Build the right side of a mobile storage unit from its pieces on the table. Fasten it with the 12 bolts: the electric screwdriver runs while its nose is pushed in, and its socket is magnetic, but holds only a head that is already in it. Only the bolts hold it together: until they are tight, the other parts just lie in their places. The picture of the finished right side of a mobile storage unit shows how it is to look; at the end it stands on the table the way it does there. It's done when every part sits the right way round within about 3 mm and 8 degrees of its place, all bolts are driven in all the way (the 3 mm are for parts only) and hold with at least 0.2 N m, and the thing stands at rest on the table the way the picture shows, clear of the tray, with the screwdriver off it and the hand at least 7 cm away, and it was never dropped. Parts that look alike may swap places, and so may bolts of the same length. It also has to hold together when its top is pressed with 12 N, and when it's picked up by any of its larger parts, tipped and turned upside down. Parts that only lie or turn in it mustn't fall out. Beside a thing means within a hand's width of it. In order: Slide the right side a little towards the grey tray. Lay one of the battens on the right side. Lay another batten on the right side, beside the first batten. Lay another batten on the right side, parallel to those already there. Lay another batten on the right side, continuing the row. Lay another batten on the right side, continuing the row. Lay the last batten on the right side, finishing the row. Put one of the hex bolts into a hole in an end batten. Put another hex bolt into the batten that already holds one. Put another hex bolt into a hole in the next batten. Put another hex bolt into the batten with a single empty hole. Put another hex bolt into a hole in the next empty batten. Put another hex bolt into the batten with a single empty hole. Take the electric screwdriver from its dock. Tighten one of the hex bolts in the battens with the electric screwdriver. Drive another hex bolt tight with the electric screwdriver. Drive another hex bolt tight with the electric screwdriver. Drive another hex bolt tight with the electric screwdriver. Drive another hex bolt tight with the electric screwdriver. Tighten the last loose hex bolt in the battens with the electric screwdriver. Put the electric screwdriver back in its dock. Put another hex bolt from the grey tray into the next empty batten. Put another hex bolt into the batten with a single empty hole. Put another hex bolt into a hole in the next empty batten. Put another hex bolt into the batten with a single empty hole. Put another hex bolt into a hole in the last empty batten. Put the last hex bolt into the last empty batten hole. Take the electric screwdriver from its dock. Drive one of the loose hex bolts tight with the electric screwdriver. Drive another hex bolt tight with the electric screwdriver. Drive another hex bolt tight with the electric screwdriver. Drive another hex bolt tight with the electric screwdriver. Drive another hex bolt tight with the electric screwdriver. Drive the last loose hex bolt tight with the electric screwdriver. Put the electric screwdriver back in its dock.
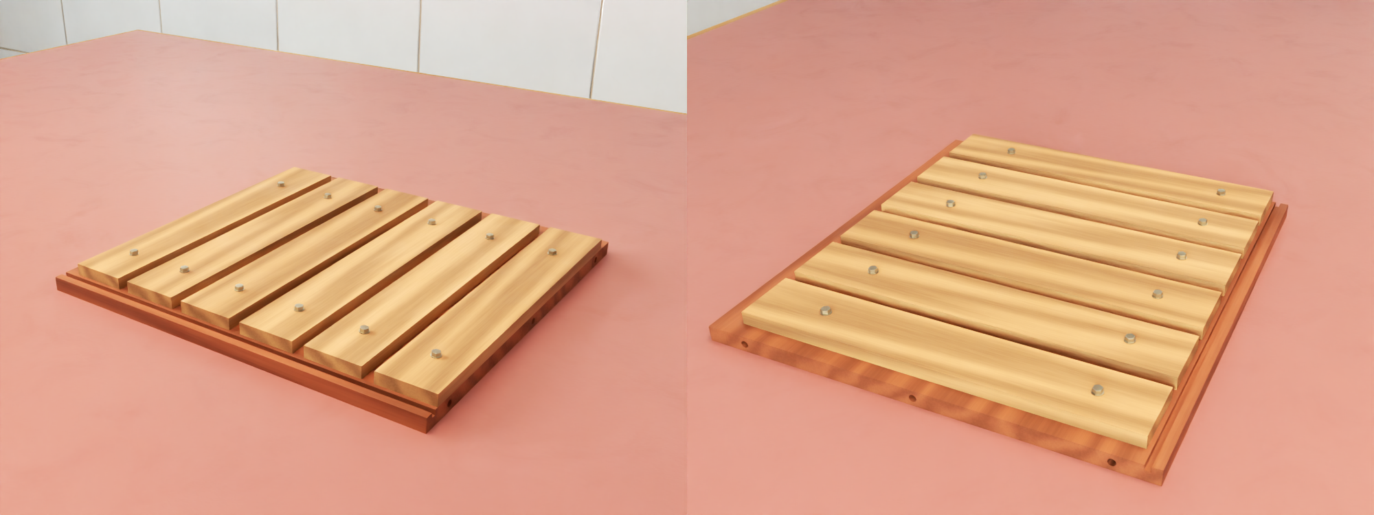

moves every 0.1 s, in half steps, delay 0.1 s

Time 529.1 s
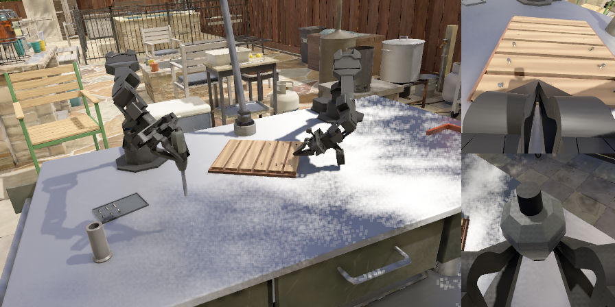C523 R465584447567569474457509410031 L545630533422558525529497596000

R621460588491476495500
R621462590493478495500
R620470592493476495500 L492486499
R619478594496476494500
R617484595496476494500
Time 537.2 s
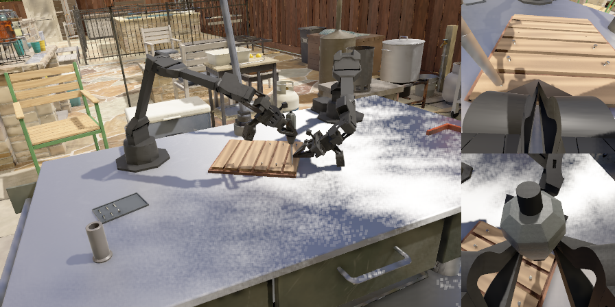C523 R543603520572568515516505401031 L545632533422558525528498596000

hold
hold
R504456499
hold
hold
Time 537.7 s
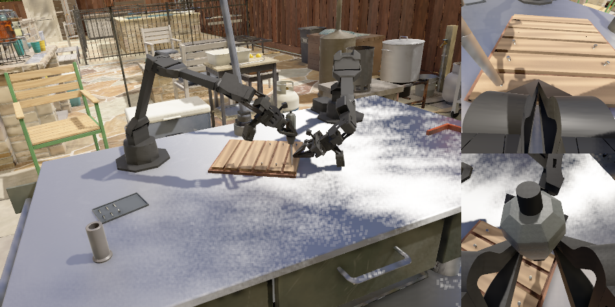C523 R543603520572568515516505401031 L545632533422558525528498596000

hold
hold
hold
hold
R504458499
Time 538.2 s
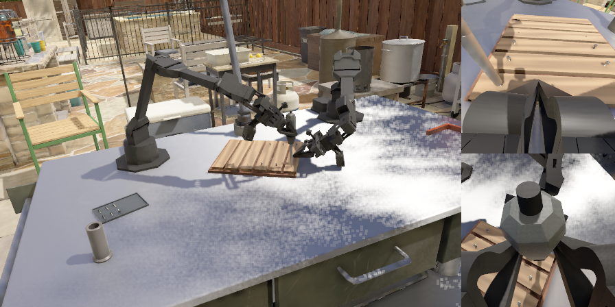C523 R543603520572568515516505401031 L545632533422558525528498596000

R505464498498502493500
R506470496
R505474498499502496500
R503476499
R502472501
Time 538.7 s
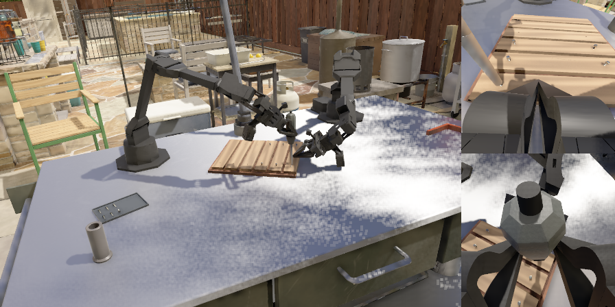C523 R543603520571568515516505401031 L545632533422558525528498596000

R500468500498500493500
R499468502
hold
R503472499498500495500
R505476498
R508478496
R508478494498502495500
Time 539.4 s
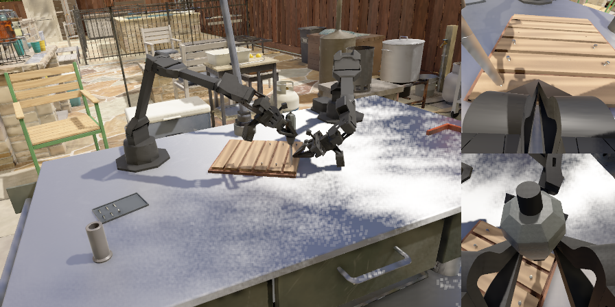C523 R543604520572568515516506401031 L544632533422558525528497596000

hold
hold
R505476498
R503474499498500495500
R500476500
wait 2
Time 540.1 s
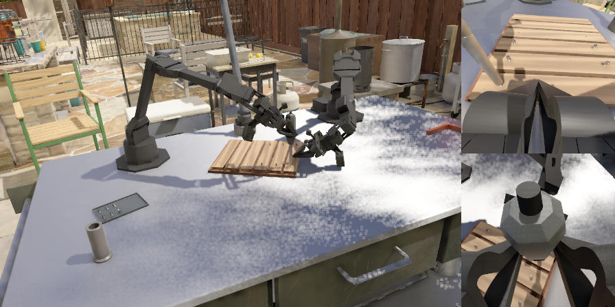C523 R543604520572568515515506401031 L544632533422558525528497596000

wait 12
L492482497497500503500
hold
hold
hold
hold
R501482498497498497500
R503488499 L494484498
R503494499
R501500498498500499500
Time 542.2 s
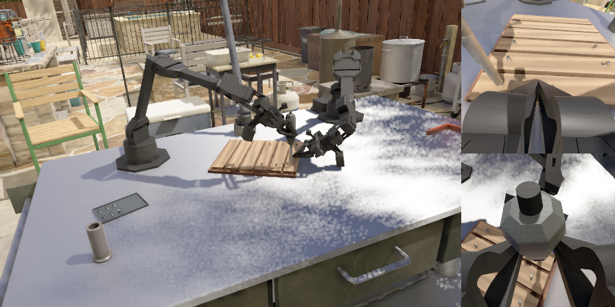C523 R543604520572568515516506401031 L544632533422557525528497596000

R501502496498500499500
R501504498
R501506498497498501500
R499508497
R498510499
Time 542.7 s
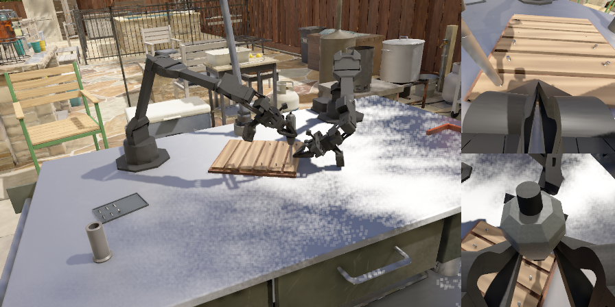C523 R543604520572568515516505401031 L544632533422557525528497596000

R496510501499498502500
hold
R496510499
hold
hold
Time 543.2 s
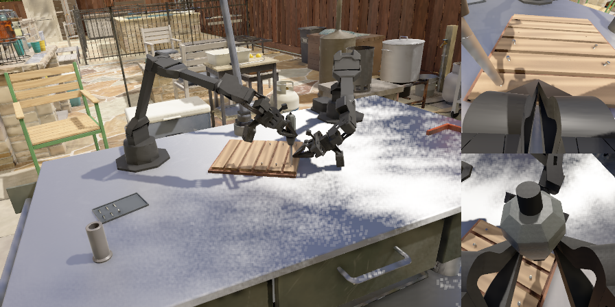C523 R543604520571568516517505402031 L544632533422557525528497596000

R496510499499500502500
hold
R498512499
hold
hold
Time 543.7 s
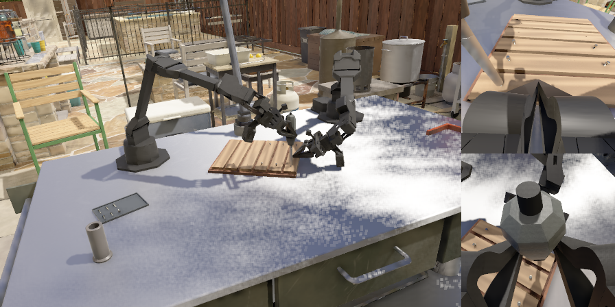C523 R543605520571568516516505401031 L544632533422557525528497596000

hold
hold
R496512499
hold
hold
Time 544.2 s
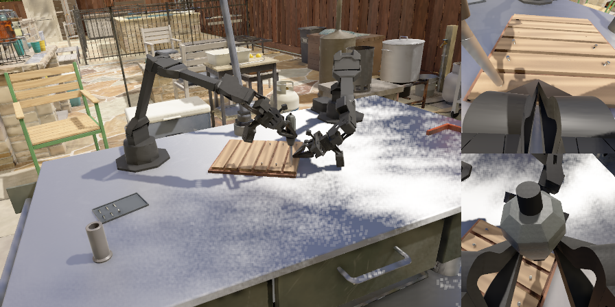C523 R543605520571568515516505401031 L544632533422557525528497596000

R496512499
hold
R496512499
R496514499
hold
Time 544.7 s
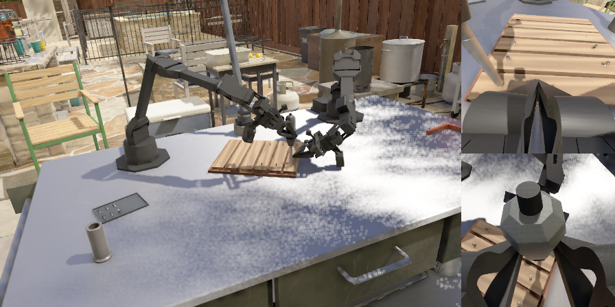C523 R543605520571568515516505401031 L544632534422557525528497596000

hold
R496514499
hold
hold
R496514499
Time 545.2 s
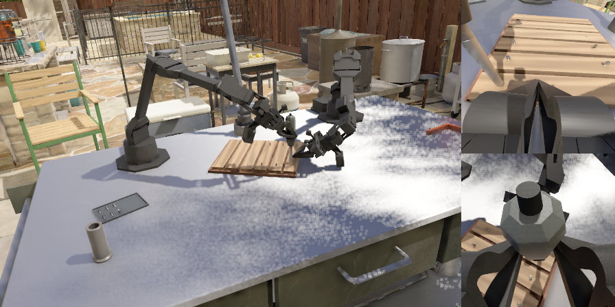C523 R543605520572568515516505401031 L544632534422557525528497596000

hold
hold
R496514499
R496516499
hold
